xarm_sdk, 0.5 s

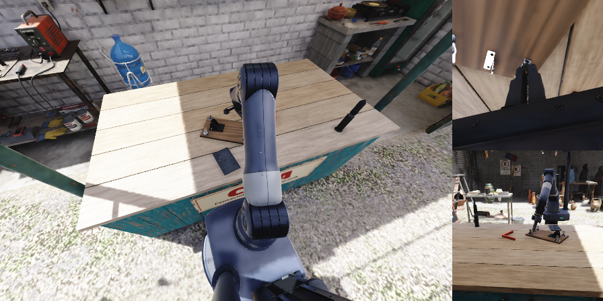R 607 -184 816, 6 -29 -96, 98 19 0, 5. Base. Camera 10 131 1469, 54 -18 -82, -31 -95 0
arm.set_servo_cartesian([607.3, -183.8, 815.6, -180.0, 16.9, 101.0])
arm.set_gripper_position(40)
base.move(0.0, 0.0, 0.0)

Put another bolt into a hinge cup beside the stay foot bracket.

arm.set_servo_cartesian([607.3, -183.2, 808.7, -180.0, 16.9, 101.1])
arm.set_gripper_position(1)
